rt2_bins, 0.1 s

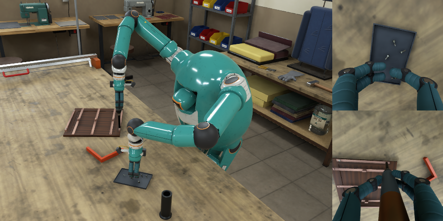R 371 -264 165, 5 3 -100, 38 93 5, 19, tips 0 -18 144, 12 16 145, -12 19 146. L 476 130 34, 0 0 -100, -64 -77 0, 6, tips 0 12 130, 12 -11 130, -12 -11 131. Base. Camera 951 1044 890, -49 -73 -47, -84 54 5

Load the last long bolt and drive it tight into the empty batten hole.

0 128 128 128 128 128 128 247 128 128 128 128 128 128 128 128 128 128 128 128 128 128 128 242 128 128 128 128 128 128 128 128 128 128 128 128
